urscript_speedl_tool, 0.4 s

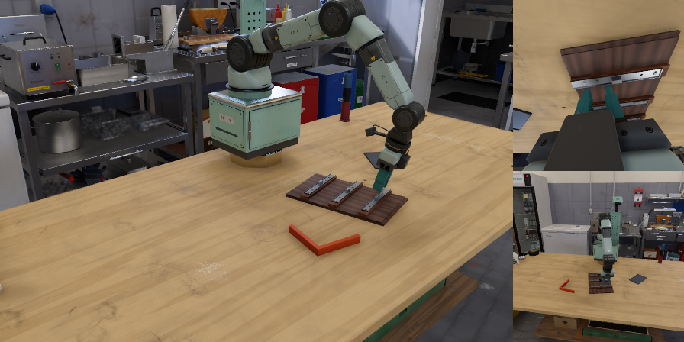R 365 592 1279, -21 97 13, -54 0 -84, 26. Camera 647, 0 40 92, 100 0 0

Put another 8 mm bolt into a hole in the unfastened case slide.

speedl(in_tool([0.002, 0.002, 0.011, 0.00, -0.01, 0.03]), a=5)
rq_move(183)
